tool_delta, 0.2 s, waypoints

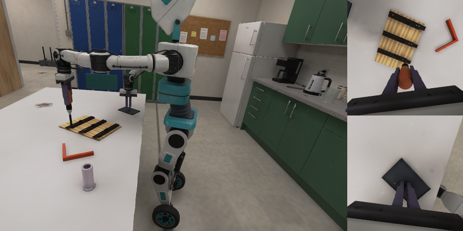R -304 563 1332, 0 100 0, 99 0 17, 10. L -567 399 979, -1 100 0, 15 0 -99, 35. Base. Camera 578, 4 40 92, 99 -11 0

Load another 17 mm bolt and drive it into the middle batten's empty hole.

R500500504500500500490 L499499505499500500490 B500500500
